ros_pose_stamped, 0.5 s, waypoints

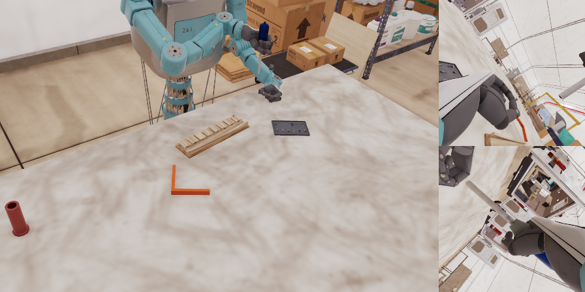R 500 92 341, 97 -25 -6, 25 97 -2, 0, tips 37 64 102, 19 34 73, 5 33 72. L 486 108 128, 9 -97 24, -100 -10 -2, 0, tips 18 -39 106, 19 -52 107, 7 -44 70. Base. Camera 1548 -922 1060, -61 47 -64, 57 82 6
right_pose: {position: {x: 0.5001, y: 0.0921, z: 0.3405}, orientation: {x: 0.082, y: 0.725, z: -0.094, w: 0.678}}
right_gripper: {position: 0.0000}
right_thumb: {thumb_x: 0.0369, thumb_y: 0.0636, thumb_z: 0.1025}
right_index: {index_x: 0.0193, index_y: 0.0338, index_z: 0.0733}
right_middle: {middle_x: 0.0055, middle_y: 0.0329, middle_z: 0.0723}
left_pose: {position: {x: 0.4860, y: 0.1076, z: 0.1278}, orientation: {x: 0.451, y: -0.418, z: 0.588, w: 0.526}}
left_gripper: {position: 0.0000}
left_thumb: {thumb_x: 0.0176, thumb_y: -0.0393, thumb_z: 0.1059}
left_index: {index_x: 0.0192, index_y: -0.0520, index_z: 0.1072}
left_middle: {middle_x: 0.0067, middle_y: -0.0436, middle_z: 0.0696}
base: {forward: 0.0000, left: 0.0000, turn_left: 0.000}

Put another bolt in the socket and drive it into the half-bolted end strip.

right_pose: {position: {x: 0.5169, y: 0.0986, z: 0.3255}, orientation: {x: 0.063, y: 0.725, z: -0.075, w: 0.681}}
right_thumb: {thumb_x: 0.0345, thumb_y: 0.0656, thumb_z: 0.1020}
right_index: {index_x: 0.0216, index_y: 0.0468, index_z: 0.0553}
right_middle: {middle_x: 0.0055, middle_y: 0.0429, middle_z: 0.0553}
left_pose: {position: {x: 0.4844, y: 0.1087, z: 0.1278}, orientation: {x: 0.439, y: -0.431, z: 0.573, w: 0.542}}
left_thumb: {thumb_x: 0.0176, thumb_y: -0.0397, thumb_z: 0.1058}
left_index: {index_x: 0.0201, index_y: -0.0494, index_z: 0.1065}
left_middle: {middle_x: 0.0066, middle_y: -0.0438, middle_z: 0.0690}
base: {forward: 0.0000, left: -0.0001, turn_left: 0.000}
